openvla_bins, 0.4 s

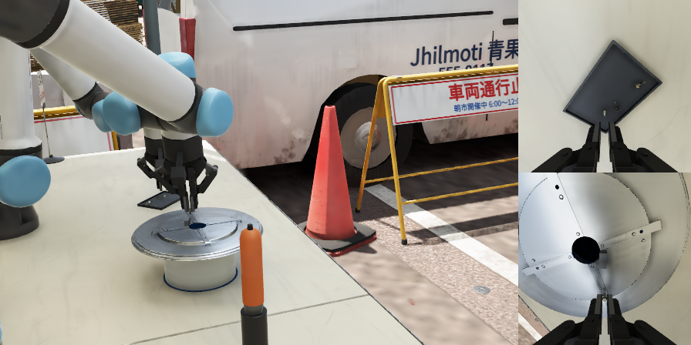R -141 54 1255, 4 88 48, -100 3 4, 6. L -256 23 1672, 0 84 54, -99 8 -13, 10. Camera 557, -4 -95 -30

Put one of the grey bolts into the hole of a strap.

127 127 129 128 128 128 0 128 128 128 128 128 128 30
